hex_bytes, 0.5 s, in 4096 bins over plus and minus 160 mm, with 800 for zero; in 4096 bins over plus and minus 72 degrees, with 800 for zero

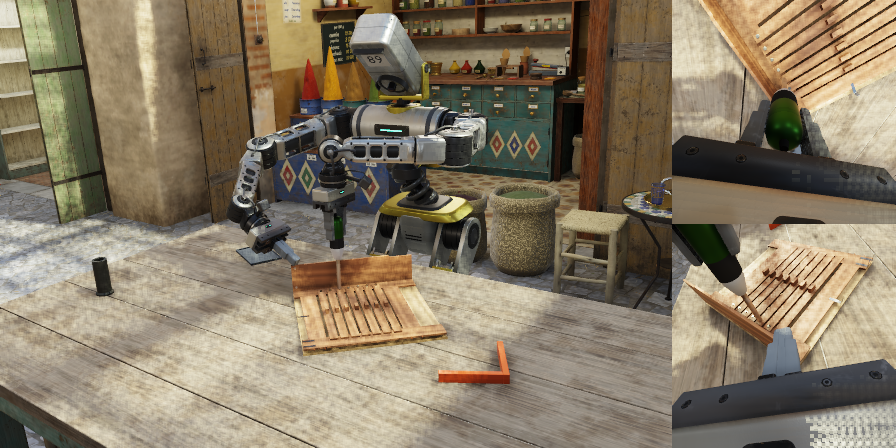R -140 576 1530, 67 52 -52, -61 0 -79, 0. L -31 508 1516, -1 100 -1, -60 -1 -80, 35. Base. Camera 677, -2 30 95, 100 6 0

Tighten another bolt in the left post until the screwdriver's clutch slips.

800800800800800800FFF7FF8077C0800800800C44800800800
